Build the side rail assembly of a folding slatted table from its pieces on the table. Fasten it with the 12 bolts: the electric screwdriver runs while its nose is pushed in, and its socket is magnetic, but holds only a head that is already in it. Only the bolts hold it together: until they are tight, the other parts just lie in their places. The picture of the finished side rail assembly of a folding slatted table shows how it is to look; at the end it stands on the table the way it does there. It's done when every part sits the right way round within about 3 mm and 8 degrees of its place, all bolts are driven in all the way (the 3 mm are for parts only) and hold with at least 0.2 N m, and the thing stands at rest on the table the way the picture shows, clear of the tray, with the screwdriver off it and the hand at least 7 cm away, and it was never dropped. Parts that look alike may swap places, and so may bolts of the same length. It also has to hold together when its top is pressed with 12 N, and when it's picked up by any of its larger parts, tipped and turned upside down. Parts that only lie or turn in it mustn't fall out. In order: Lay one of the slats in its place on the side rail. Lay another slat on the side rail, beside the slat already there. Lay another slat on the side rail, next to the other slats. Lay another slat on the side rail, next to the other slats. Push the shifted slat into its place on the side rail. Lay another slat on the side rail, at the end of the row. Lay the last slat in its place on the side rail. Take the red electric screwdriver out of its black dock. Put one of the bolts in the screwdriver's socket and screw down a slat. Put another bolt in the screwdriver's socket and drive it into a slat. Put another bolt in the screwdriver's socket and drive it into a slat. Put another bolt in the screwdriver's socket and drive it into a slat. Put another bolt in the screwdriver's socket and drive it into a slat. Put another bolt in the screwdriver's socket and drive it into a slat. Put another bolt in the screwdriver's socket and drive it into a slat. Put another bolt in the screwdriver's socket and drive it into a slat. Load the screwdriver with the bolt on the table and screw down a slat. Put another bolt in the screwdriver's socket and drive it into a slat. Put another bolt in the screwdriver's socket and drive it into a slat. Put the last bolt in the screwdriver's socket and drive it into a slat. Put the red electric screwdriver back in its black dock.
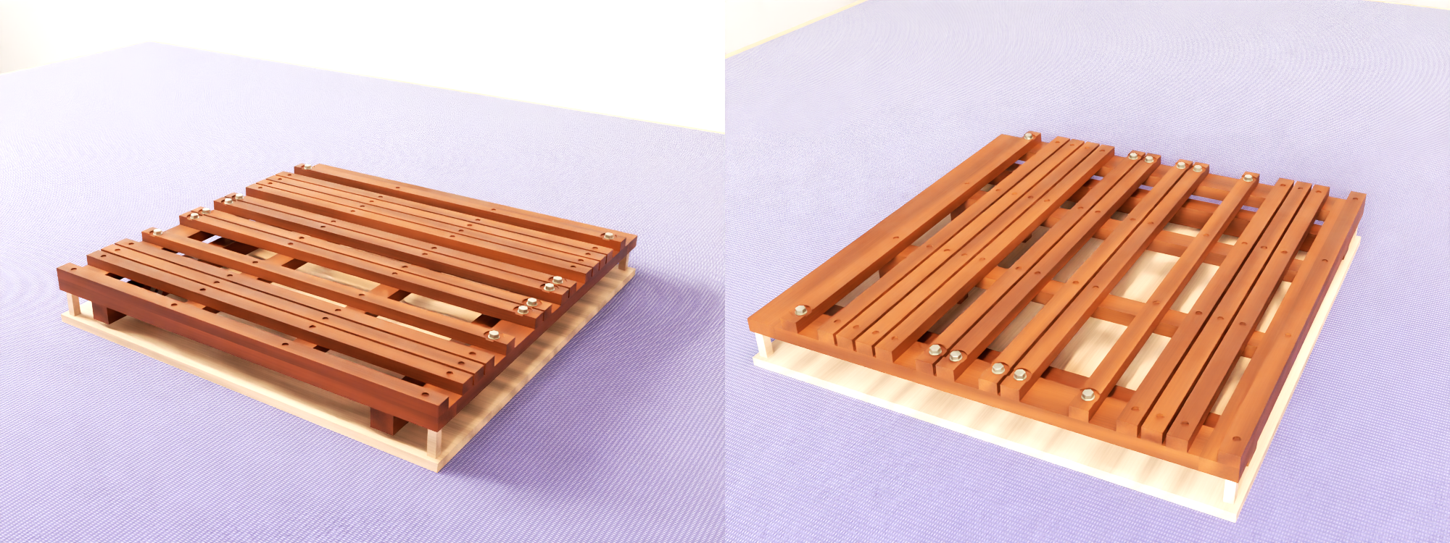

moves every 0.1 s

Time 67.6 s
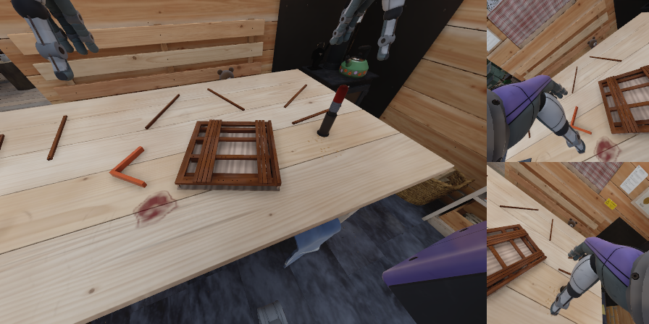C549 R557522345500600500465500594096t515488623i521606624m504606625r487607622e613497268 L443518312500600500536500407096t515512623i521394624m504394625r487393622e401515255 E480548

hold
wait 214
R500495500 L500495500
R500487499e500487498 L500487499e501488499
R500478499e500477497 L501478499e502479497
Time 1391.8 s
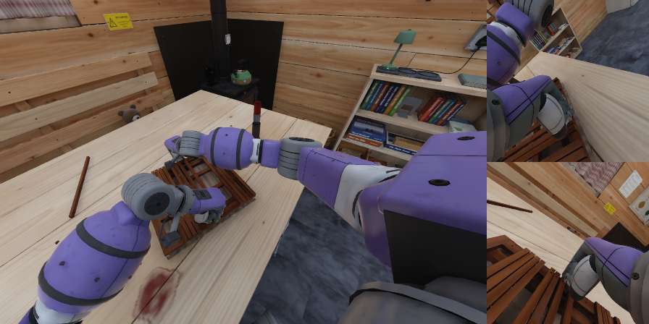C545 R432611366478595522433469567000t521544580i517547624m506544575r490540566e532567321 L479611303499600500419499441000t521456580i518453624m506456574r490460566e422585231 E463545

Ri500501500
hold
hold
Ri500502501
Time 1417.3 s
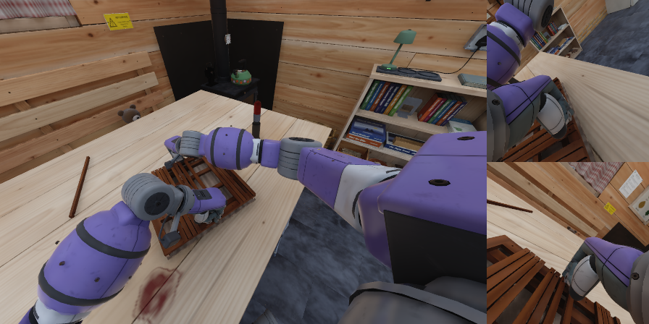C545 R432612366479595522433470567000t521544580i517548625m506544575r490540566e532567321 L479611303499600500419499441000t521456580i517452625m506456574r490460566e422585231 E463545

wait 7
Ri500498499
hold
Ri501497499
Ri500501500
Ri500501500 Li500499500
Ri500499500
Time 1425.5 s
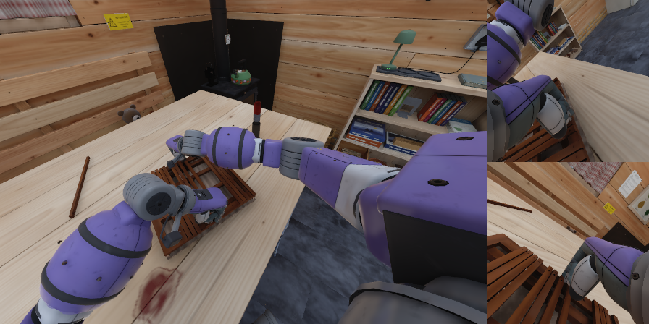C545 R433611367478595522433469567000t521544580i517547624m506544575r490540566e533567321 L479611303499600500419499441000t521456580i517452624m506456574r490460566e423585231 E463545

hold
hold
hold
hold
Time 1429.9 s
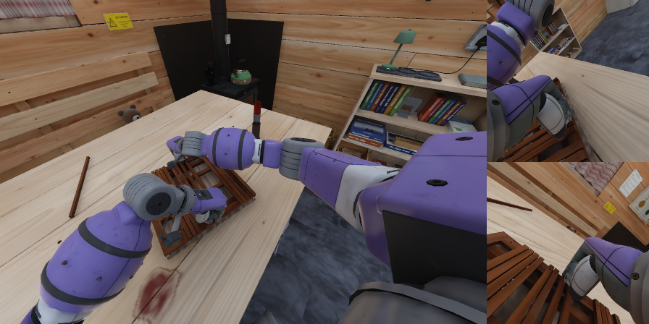C545 R434612367479595522433470567000t521544580i517548625m506544575r490540566e533567321 L479611303499600500419499441000t521456580i518453624m506456574r490460566e423585231 E463545

hold
Li499498501
hold
hold
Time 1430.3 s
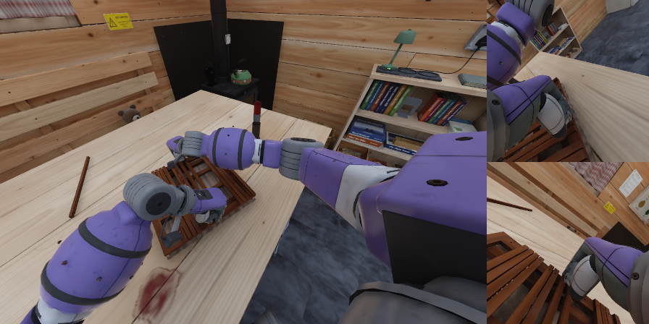C545 R434612367479595522433469567000t521544580i517548625m506544575r490540566e533567321 L479611303499600500419499441000t521456580i517452625m506456574r490460566e423585231 E463545

hold
hold
hold
hold
hold
Ri500499500
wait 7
Ri500498499
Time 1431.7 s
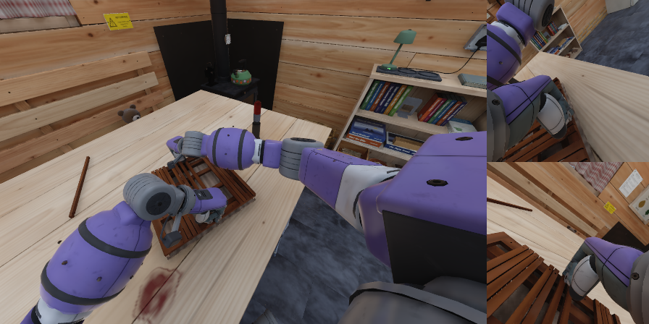C545 R434612367479595522433469567000t521544580i517549625m506544575r490540566e533567321 L479611303499600500419499441000t521456580i517452625m506456574r490460566e423585231 E463545

hold
Ri500499500 Li500499500
Ri500499500
hold
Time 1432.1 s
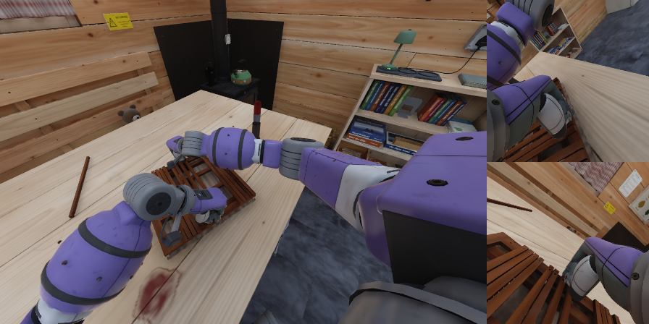C545 R433612367478595522433469567000t521544580i517549625m506544575r490540566e533567321 L479611303499600500419499441000t521456580i518454624m506456575r490460566e423585231 E463545

Ri500499500 Li500498501
hold
hold
hold
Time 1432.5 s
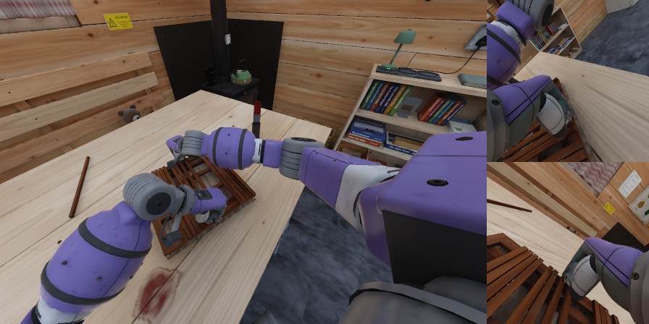C545 R433611367478595522433469567000t521544580i517548624m506544575r490540566e533567321 L479611303499600500419499441000t521456580i518453624m506456575r490460566e423585231 E463545

hold
hold
R500500500
Li499500500
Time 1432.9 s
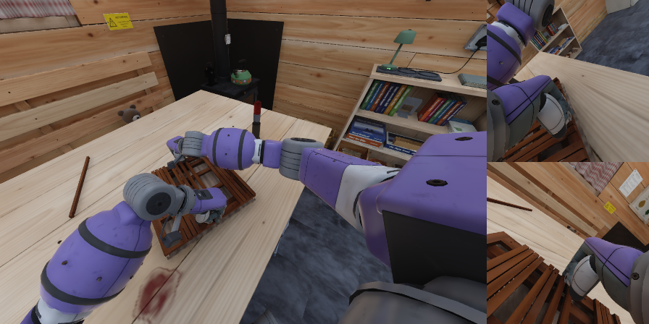C545 R434612367479595522433470567000t521544580i517548625m506544575r490540566e533567321 L479611303499600500419499441000t521456580i518452625m506456574r490460566e423585231 E463545

hold
hold
hold
hold
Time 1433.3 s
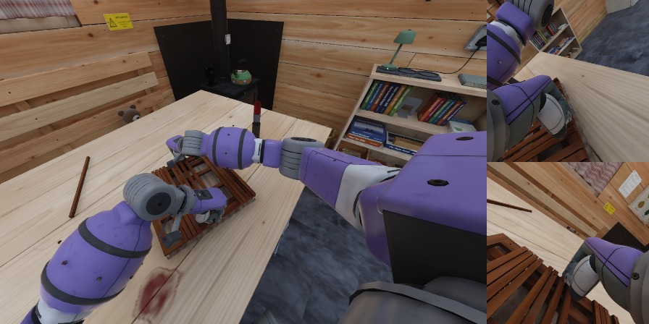C545 R433611367478595522433469567000t521544580i517548624m506544575r490540566e533567321 L479611303499600500419499442000t521456580i517452624m506456574r490460566e423585231 E463545

hold
hold
hold
hold
hold
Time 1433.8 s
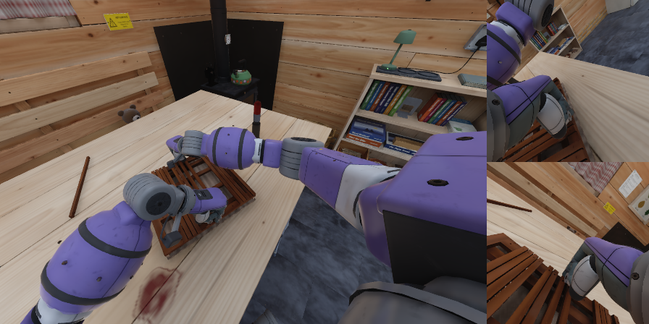C545 R433612367478595522433469567000t521544580i517548625m506544575r490540566e533567321 L479611303499600500419499441000t521456580i517453624m506456574r490460566e423585231 E463545

hold
hold
hold
hold
